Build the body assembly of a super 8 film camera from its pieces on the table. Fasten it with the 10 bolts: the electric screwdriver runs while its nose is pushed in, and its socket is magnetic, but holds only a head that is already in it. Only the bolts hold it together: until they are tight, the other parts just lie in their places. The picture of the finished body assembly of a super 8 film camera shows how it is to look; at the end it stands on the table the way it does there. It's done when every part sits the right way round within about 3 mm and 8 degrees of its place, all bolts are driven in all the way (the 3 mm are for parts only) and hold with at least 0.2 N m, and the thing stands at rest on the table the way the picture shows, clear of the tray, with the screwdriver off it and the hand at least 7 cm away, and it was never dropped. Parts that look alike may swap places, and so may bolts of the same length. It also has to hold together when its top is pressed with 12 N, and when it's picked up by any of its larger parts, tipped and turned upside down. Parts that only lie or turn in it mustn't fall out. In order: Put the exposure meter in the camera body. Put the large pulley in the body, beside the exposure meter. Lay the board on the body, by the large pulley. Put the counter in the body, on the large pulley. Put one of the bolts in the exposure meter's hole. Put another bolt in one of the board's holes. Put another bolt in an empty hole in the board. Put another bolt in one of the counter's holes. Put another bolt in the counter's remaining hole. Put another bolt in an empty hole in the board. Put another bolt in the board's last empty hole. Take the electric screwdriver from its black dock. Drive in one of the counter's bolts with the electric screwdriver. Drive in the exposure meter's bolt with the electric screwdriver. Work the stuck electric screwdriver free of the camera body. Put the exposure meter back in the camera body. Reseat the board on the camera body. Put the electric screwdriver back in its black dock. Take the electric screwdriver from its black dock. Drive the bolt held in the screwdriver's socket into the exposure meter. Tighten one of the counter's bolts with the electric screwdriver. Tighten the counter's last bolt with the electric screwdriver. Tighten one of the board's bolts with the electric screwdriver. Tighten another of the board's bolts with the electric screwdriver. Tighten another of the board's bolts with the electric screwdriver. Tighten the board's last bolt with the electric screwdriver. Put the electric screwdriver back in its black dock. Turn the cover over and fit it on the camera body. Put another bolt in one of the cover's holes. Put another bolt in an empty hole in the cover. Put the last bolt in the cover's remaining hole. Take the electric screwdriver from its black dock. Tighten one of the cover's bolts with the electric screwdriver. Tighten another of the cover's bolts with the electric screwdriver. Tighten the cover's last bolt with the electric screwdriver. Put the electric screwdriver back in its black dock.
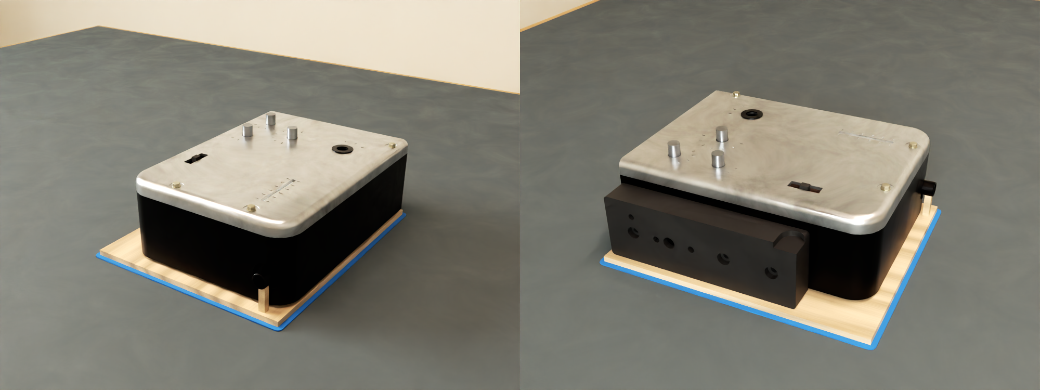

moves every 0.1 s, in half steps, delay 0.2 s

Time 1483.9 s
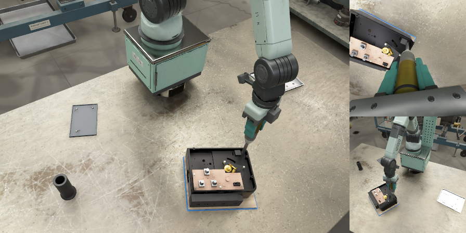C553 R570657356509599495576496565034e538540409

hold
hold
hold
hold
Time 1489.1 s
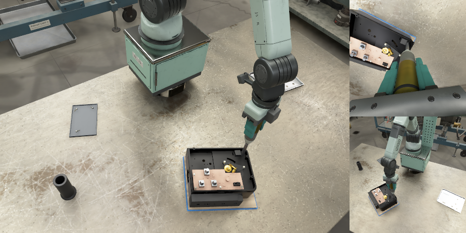C553 R570657356509599495576496565033e538540409

hold
hold
hold
hold
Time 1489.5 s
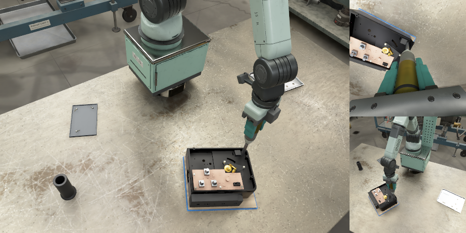C553 R570657356510599495576496565034e537540409

hold
hold
hold
hold
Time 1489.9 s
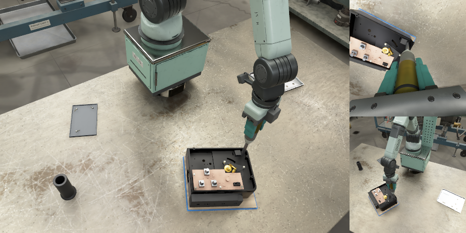C553 R570657356509599495576496565033e538540409

hold
hold
hold
hold
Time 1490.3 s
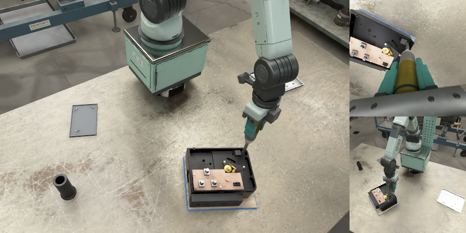C553 R570657356509599495576496565033e538540409

hold
hold
hold
hold
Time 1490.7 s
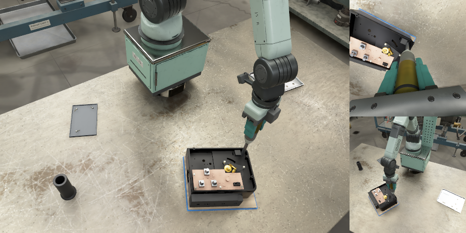C553 R570657356510599495576496565034e537540409

hold
hold
hold
hold
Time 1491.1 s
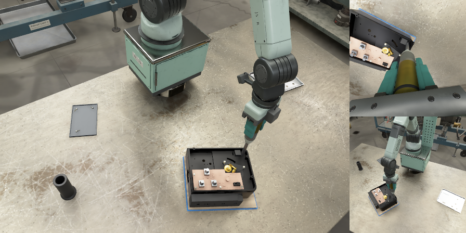C553 R570657356510599495576496565034e537540409

hold
hold
hold
hold
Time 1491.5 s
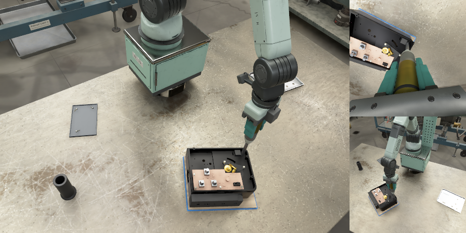C553 R570657356510599495576496565033e537540409

hold
hold
hold
hold
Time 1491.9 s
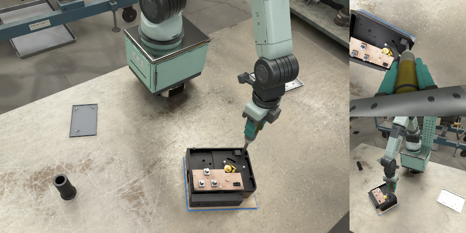C553 R570657356509599495576496565034e538540409

hold
hold
R499504498
R499502498
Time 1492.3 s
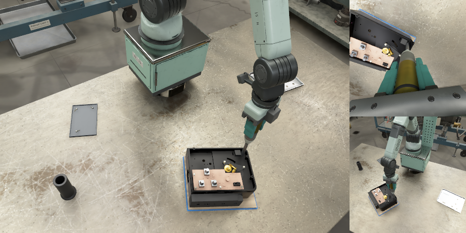C553 R570657356509599495576496565033e538540409

hold
hold
hold
hold
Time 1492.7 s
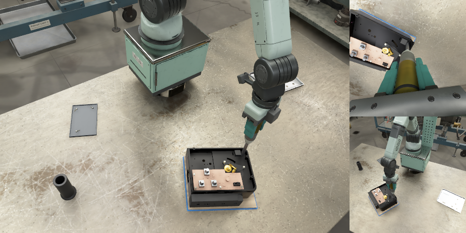C553 R570657356509599495576496565034e537540409

hold
hold
hold
hold
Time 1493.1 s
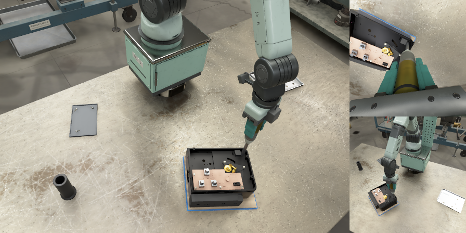C553 R570657356509599495576496565034e538540409

R497504499
R497502499
hold
hold
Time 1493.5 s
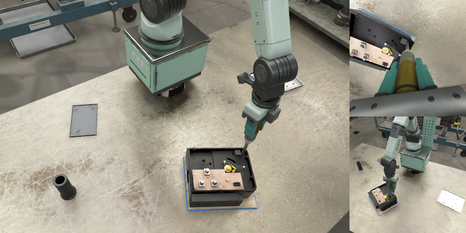C553 R570657356510599495576496565034e537540409

hold
hold
hold
hold
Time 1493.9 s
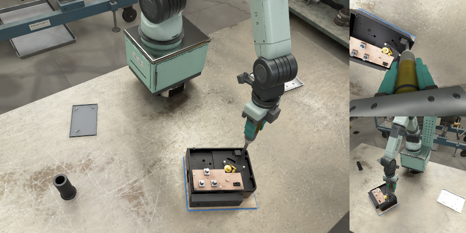C553 R570657356510599495576496565034e537540409

hold
hold
hold
hold
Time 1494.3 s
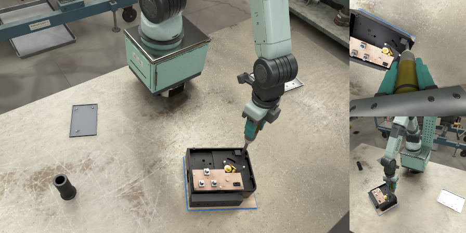C553 R570657356510599495576496565034e537540409

hold
hold
R499504498
R499502498
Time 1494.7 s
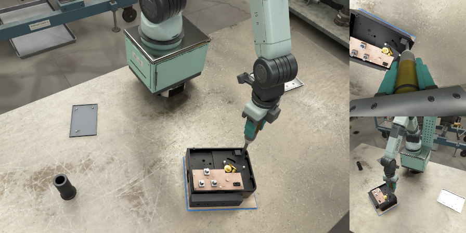C553 R570657356509599495576496565034e538540409

hold
R497502499
hold
R497502499499502503500
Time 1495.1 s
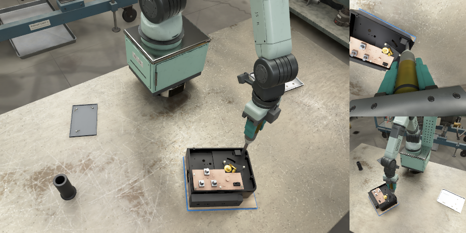C553 R570657356510599495576496565034e538540409

R499502498499512503500
R497504499501526502500
R498502501501534502500
R498504501502534503500
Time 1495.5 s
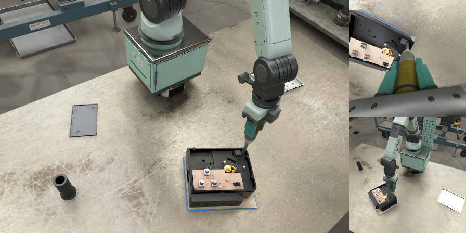C553 R570657356509599495578496562034e538540409

R498502501502534503500
R497502502504536502500
R497502502504536502500
R498504504504534502500
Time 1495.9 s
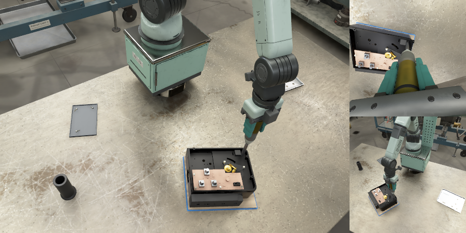C553 R570657356508599494591495541034e540540411

R498504504504534502500
R498504504504532502500
R500502504502522503500
hold
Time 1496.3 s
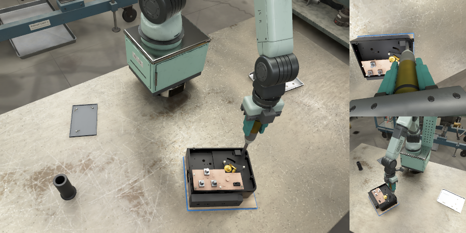C553 R569657356508599494598493516034e542541412

hold
hold
hold
hold
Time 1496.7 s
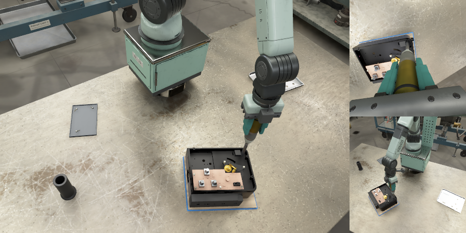C553 R569657356507600493600493506033e543541413

hold
hold
hold
hold
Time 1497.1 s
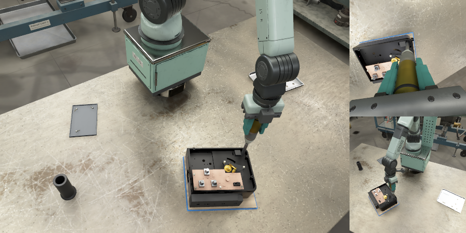C553 R569657356507600493600494506033e543541414

hold
hold
hold
hold
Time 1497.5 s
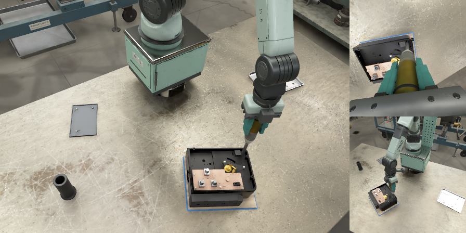C553 R569657356507600494600494506033e544541414

hold
R499504503502500503500
hold
hold
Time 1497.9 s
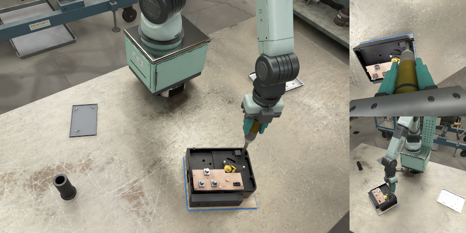C553 R570657356507600494600494507034e543541413

hold
R498504501
hold
hold
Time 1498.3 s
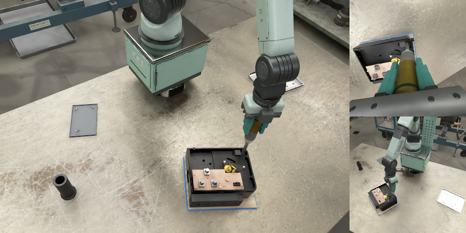C553 R569657356507600494600493506033e543541413

hold
hold
hold
hold
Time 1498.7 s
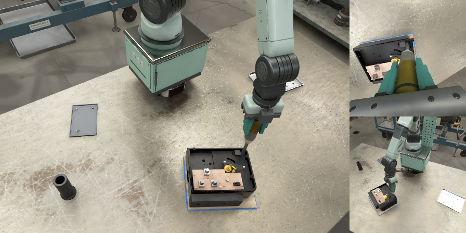C553 R569657356507600494600493506033e543541413

hold
hold
hold
hold
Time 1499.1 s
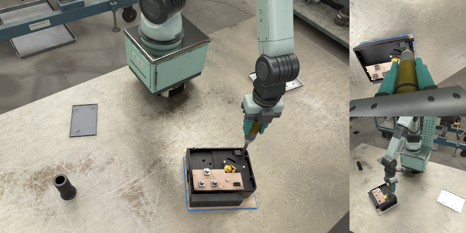C553 R569657356507600494600493506033e543541413

hold
hold
hold
hold
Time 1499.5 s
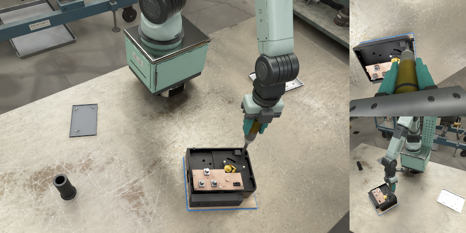C553 R569657356507600494600493507033e543541413

hold
hold
R497506502
hold
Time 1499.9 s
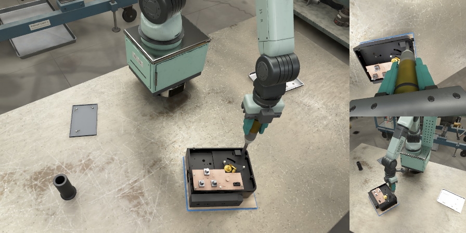C553 R570657356506600494600494506033e544541413

hold
hold
R498504501
hold
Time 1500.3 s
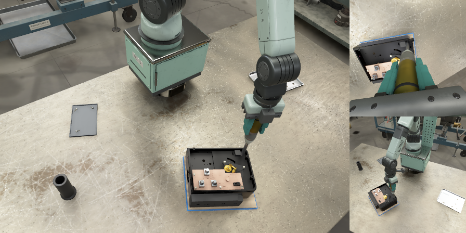C553 R569657356507600494600494507033e543541414

R498504501
hold
hold
hold
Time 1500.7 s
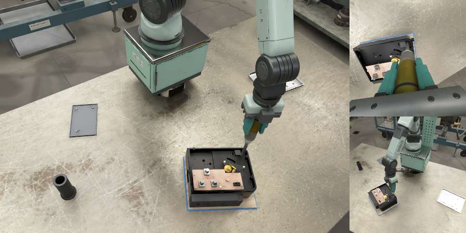C553 R570657356506600494600494506033e544541414

hold
hold
hold
hold
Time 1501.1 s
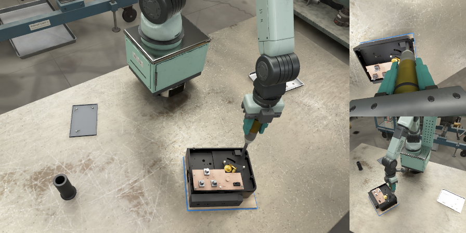C553 R569657356506600494600494506033e543541414

hold
hold
hold
hold
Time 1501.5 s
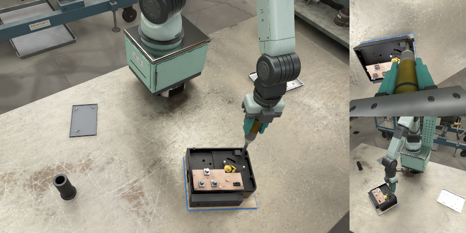C553 R570657356506600494600494507033e544541414

hold
hold
hold
hold
